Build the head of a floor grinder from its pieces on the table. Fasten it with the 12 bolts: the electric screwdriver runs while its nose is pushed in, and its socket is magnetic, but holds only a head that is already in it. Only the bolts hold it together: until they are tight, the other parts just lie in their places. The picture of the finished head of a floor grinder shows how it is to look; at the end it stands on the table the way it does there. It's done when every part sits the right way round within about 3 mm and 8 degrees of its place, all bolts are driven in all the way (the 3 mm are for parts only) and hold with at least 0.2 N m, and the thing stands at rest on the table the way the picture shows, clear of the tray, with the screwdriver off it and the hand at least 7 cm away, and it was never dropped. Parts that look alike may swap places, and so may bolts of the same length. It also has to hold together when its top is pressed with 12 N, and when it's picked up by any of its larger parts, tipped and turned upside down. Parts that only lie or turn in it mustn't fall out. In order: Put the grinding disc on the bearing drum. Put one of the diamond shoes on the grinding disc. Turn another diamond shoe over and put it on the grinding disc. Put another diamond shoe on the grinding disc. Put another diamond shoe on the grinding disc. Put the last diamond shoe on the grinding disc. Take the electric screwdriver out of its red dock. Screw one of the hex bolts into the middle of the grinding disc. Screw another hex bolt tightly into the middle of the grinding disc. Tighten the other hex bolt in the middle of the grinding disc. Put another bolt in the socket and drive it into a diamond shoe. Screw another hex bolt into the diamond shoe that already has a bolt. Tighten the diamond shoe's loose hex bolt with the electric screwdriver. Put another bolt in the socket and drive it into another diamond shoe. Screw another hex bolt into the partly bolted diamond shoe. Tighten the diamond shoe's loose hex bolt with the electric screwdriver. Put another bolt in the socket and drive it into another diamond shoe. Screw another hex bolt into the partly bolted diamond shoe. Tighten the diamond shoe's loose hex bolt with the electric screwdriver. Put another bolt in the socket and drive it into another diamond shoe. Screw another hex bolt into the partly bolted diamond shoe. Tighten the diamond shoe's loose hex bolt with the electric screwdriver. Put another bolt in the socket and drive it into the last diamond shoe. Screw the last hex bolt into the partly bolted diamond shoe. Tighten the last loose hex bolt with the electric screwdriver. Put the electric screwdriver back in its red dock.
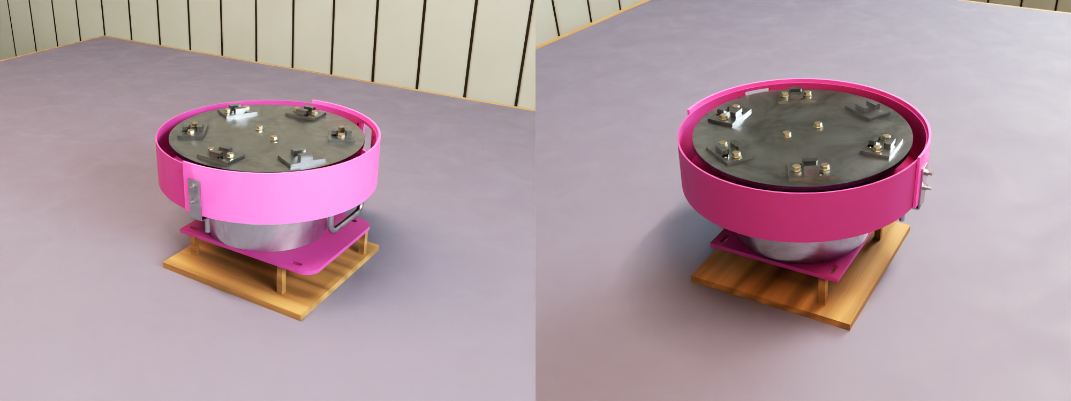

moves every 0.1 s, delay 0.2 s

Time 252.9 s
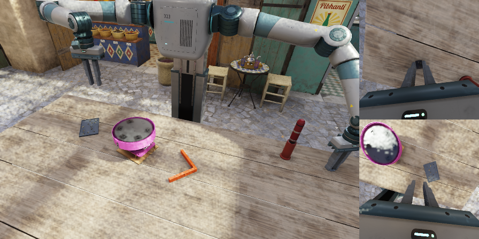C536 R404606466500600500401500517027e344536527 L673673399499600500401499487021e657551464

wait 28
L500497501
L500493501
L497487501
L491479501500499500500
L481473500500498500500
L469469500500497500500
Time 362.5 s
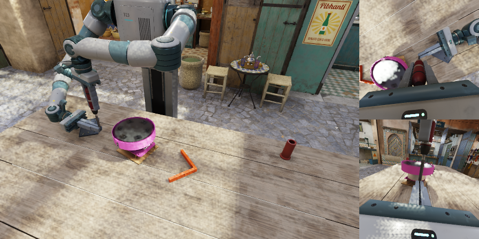C536 R408652439594510467467501406003e329623542 L407621439500600501425499566030e491553422

L501500500500536500500
L501499500500536500500
L501498501500537500500
L501498501500537500500
L501498501500537500500
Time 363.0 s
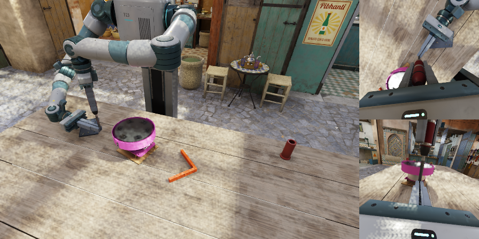C536 R407652439594510467467501406003e329623542 L407622439500600501468499595030e490552422

L501498501501536500500
L501498501501536500500
L501498501501536500500
L501499501500537500500
L501499501500537500500
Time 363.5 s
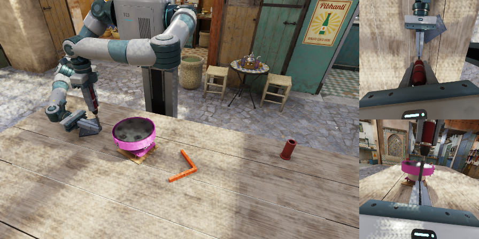C536 R408652439594510467467501406003e329623542 L407622439501600501520499598030e490551422

L501499501501537500500
L501498500501532500500
L501498501501521500500
hold
hold
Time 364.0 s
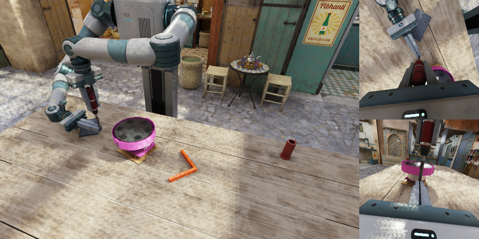C536 R408652439594510467467501406003e329623542 L407622439501600501569499573030e490551422

L501499501500501500500
hold
hold
hold
hold
hold
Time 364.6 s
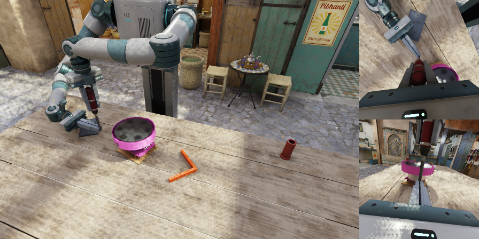C536 R408652439594510467467501406003e329623542 L407622439501600501572499569030e490550422

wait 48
R501498501500500500506
L501498501
R498499502501500501504 L502496501
R492500504503500502500 L502492501500499500500
R485502507507500504500 L505486500500496500500
R479503511513501506500 L510480499500490500500e509487498
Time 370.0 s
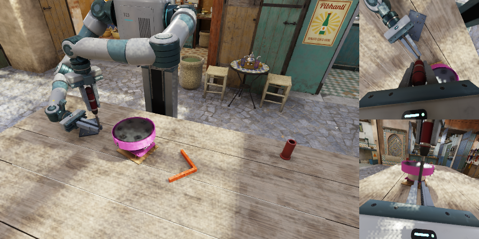C536 R407652439594511467467501406011e328623542 L407622439501600501572499569030e490550422

R477505515520502510500 L517474497500482500500
R480506516527503514500 L525470495500473500500
R485507518532505517500 L533468493500466500500
R489507517535507519500 L541470490500463500500
R490508518535510520500e468445477 L547475487500463500500
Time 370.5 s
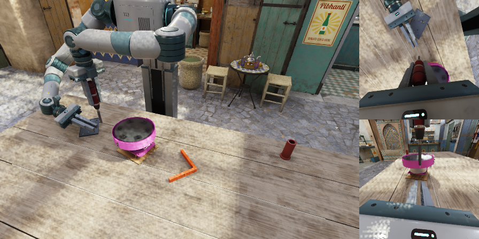C536 R399654444591529470464521409011e319613544 L413613437501600501555499583030e494545421

R490507518535512521500 L553483485500464500500
R490507519534514522500 L558491484500466500500
R489506519533516522500 L562495483500468500500e562496506
R489505519532517523500e496464467 L561497483500471500500
R489504518531519524500 L555501485500474500500e554500510
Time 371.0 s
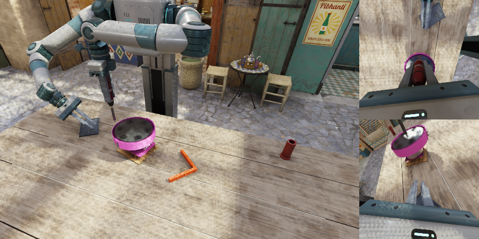C536 R395658451574565482442547434011e306592536 L432605431500600501507499600030e514541420

R489505519529520525497e505478462 L545506488500479499500
R487503518527522526509 L531508491500486499500e528504507
R487504519525523527500e513485459 L519511495500492499500
R486502519523523528500 L509508498500496500500e508503502
R487504519521523528500 L504507500
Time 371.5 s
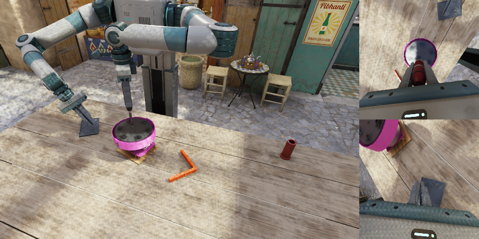C536 R390660460541591500411540479010e306576520 L452608425500600501475499597030e537542424

R489505517518521527500
R492508514514518524500
R494513510510514519500
R496514506507510513500
R497513504505507508500
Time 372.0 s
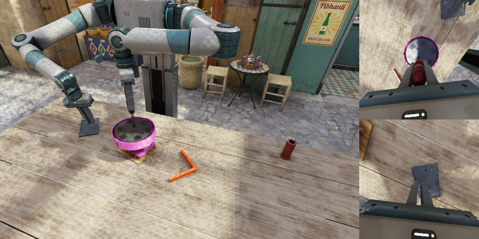C536 R385663466510598516401508513010e315574506 L453610424500600501473499596030e538543424

R499510503
hold
R500502501500500501500
hold
R500499501
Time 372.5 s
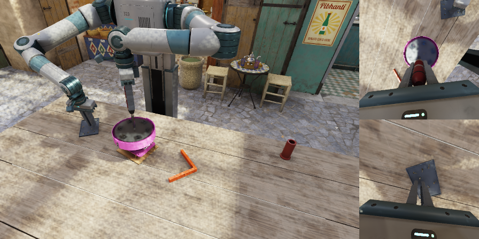C536 R385667466504598521402500519010e318576503 L453610424500600501473499596030e538543424

hold
hold
hold
hold
hold
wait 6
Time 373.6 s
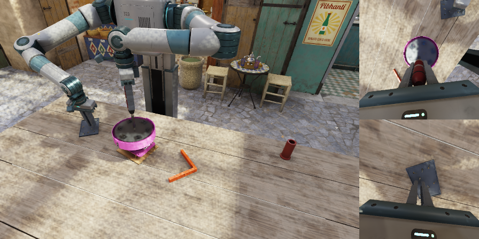C536 R385667466504598520402500519010e318576503 L453610424500600501473499596030e538543424

hold
hold
hold
hold
hold
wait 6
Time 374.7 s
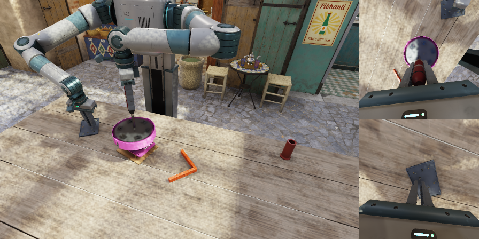C536 R385667466504598520402500519010e318576503 L453610424500600501473499596030e538543424

hold
hold
hold
hold
hold
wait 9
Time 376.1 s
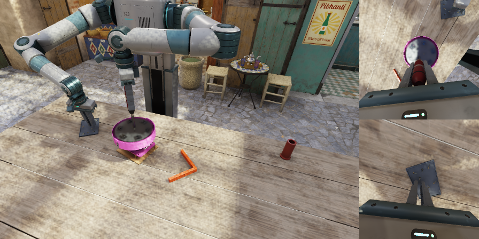C536 R385667466504598520402500519010e318576503 L453610424500600501473499596030e538543424

hold
hold
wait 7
R500500501 L500499501
R500502501500501500500 L500501501
R500504501500502500500 L500502501
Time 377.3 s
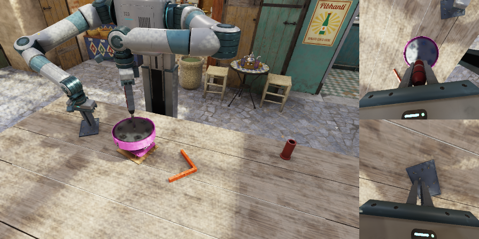C536 R385667466504598520402500519010e318576503 L453610424500600501473499596030e538543424

R501506501 L500503501
R501507501500502500500 L500502501
R501506501 L500502501
R500505501 L500502501
R500504501 L500502501
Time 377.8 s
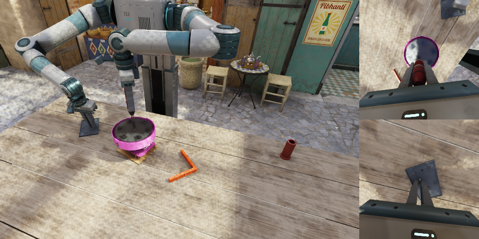C536 R385670466504598521402500521010e318578503 L453612424500600501473499596030e538544424

R500504501
R500503501 L500501501
hold
hold
hold
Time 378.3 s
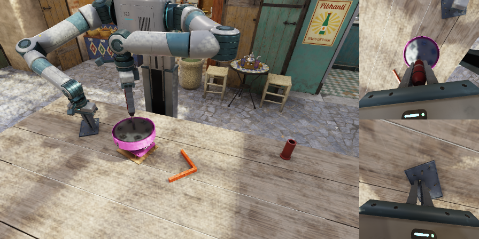C536 R385671466504598521402500521010e319579503 L453613424500600501473499596030e538544424

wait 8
L501499501
R500499501 L501500501
L500501501
L500501501
hold
R500499501500500500497 L500499500
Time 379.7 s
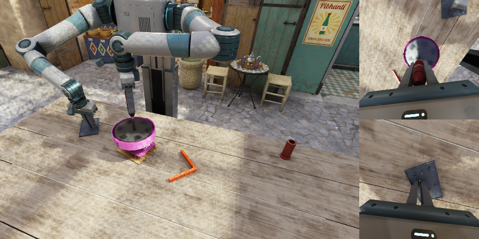C536 R385671466504598521402500521010e319579503 L453614424500600501473499596030e538545424

L501499501
R500499501500500500497
L501499502
L501499503
L500499503
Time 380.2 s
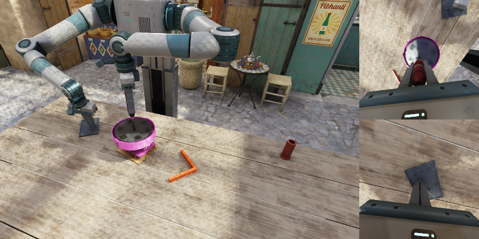C536 R385671466504598521402500521002e319579503 L453614424499600501473499596030e538545424

L499499502
R500499501499500500509 L499499501
L500499500
hold
R500499501500500500509 L501499501
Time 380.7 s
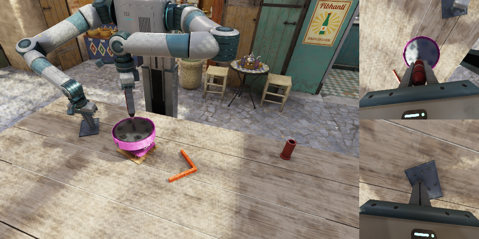C536 R385671466504598520402500521002e319579503 L453614424500600501473499596030e538545424

L501500502
hold
R501499501500500500509
hold
hold
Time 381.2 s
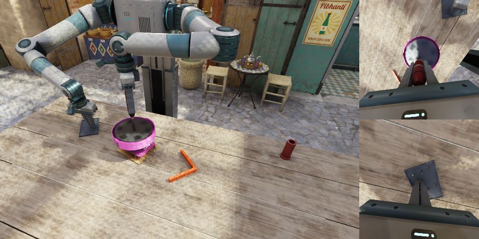C536 R385671467504598520402500521003e318579503 L453614424500600501473499596030e538545424

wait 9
R500496500 L500501501
R500492500499499499500
R502486499498497496500
R504481498496493492500 L500502501
R508478494492488485500
R511478490488483479500 L500502501
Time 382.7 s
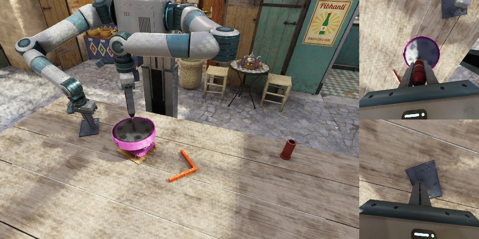C536 R385669466505598519402501520003e318578504 L453614424500600501473499596030e538545424

R513479486484480474500 L500502501
R515480485481477472500
R516480483477476471500 L500503501
R517479483474476471500
R517479482471477472500
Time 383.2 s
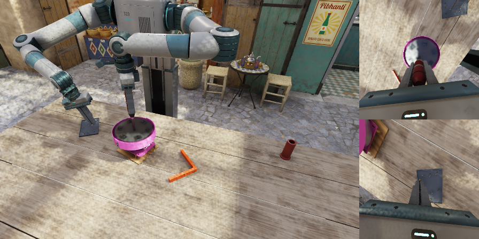C536 R389661462530595507405530494003e310576514 L453614424500600501473499596030e538545424

R516479482470479473500
R515482481468481475500
R513485481467482476500
R512490480466484477500
R511493480464486478500 L501503501
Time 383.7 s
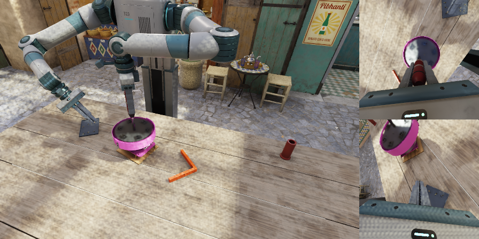C536 R396653455564576488431551449003e304582530 L453615424500600501473499596030e538546424

R511496479463488479500
R511497479461490479500
R511498480462493481500
R513499482465495482500
R514501485471497486500
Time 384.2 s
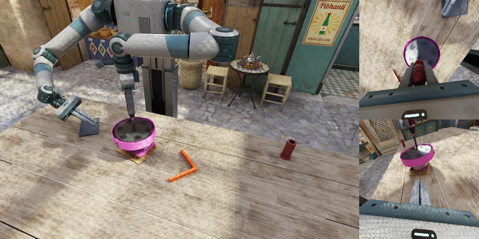C536 R401650446587542474459533415003e311601540 L453615424500600501473499596030e538546424

R515504488478498489500
R514505492485500493500
R512505495490500496500
R508503498
hold
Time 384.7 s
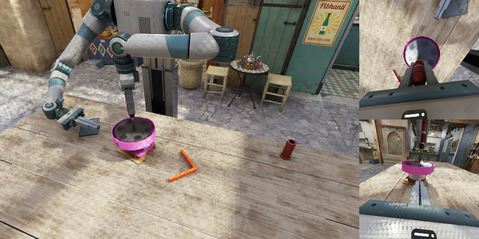C536 R406651439594513468467505406003e326619542 L453615424500600501473499596030e538546424

R502500500
hold
hold
hold
hold
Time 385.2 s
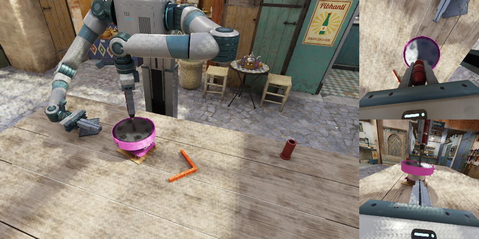C536 R408652439594510467467501406003e329622541 L453615424500600501473499596030e538546424

hold
hold
hold
hold
hold
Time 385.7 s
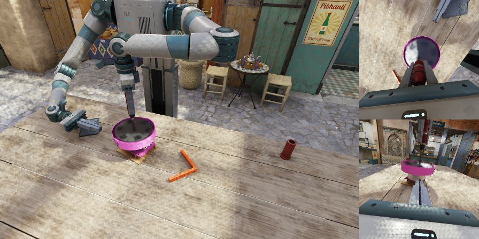C536 R408652439594510467467501406003e329622541 L453615424500600501473499596030e538546424

hold
hold
L501502501
hold
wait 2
L500502501
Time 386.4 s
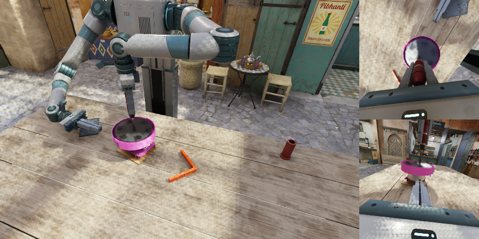C536 R408652439594510467467501406003e329622541 L453615424500600501473499596030e538546424

hold
hold
L501502501
hold
hold
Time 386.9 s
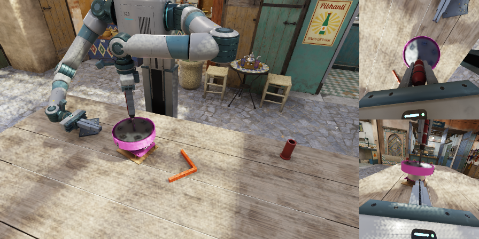C536 R408652439594510467467501406003e329622541 L453615424500600501473499596030e538546424

hold
hold
L500502501
hold
L501503501
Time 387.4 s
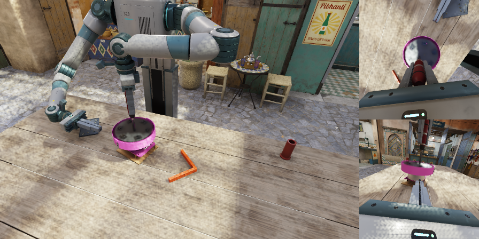C536 R408652439594510467467501406003e329622541 L453615424500600501472499596030e538546424

L501503501
L501504501
hold
L501504501
hold
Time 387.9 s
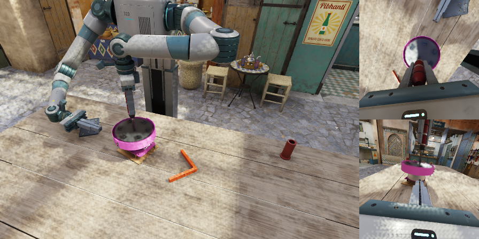C536 R408652439594510467467501406003e329622541 L453616424500600501473499596030e538546424

hold
hold
hold
hold
hold
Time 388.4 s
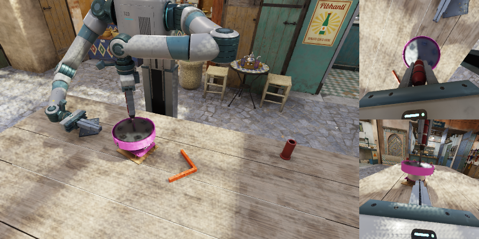C536 R408652439594510467467501406003e329622541 L453616424500600501473499596030e538546424

hold
hold
hold
hold
hold
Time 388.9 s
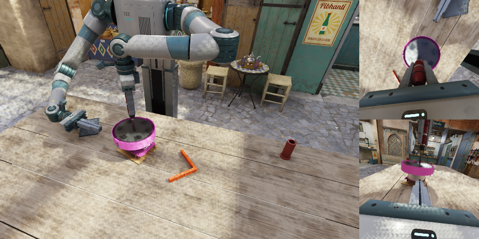C536 R408652439594510467467501406003e329622541 L453616424500600501473499596030e538546424

hold
hold
L500504501
hold
hold
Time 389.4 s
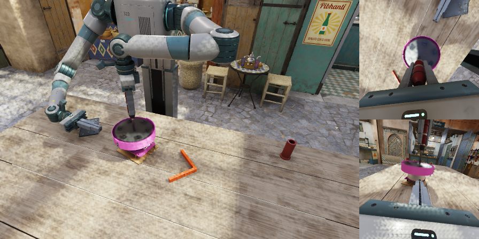C536 R408652439594510467467501406003e329622541 L453616424500600501473499596030e538546424

hold
hold
hold
L501504501
hold
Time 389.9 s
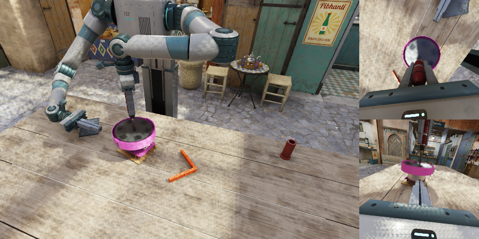C536 R408652439594510467467501406003e329622541 L453616424500600501473499596030e537546424

hold
hold
hold
hold
hold
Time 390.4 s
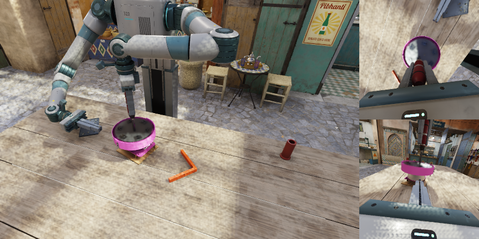C536 R408652439594510467467501406003e329622541 L453616424500600501473499596030e538546424

hold
hold
hold
L501502501
L501499501
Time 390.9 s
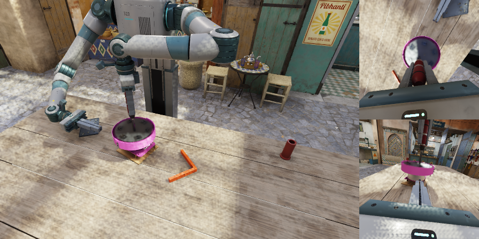C536 R408652439594510467467501406003e329622541 L453616424500600501473499596030e538546424

L500495501
L500491503
L497490507
L495490513
L492490518
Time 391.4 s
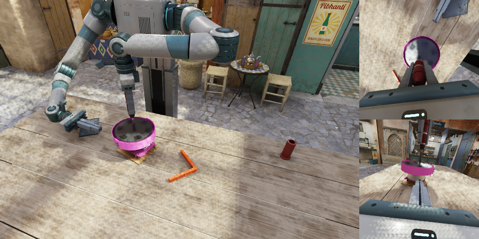C536 R408652439594510467467501406003e329622541 L453615424500600501473499596030e538546424

L493495518
L494498514
L496500509
hold
hold
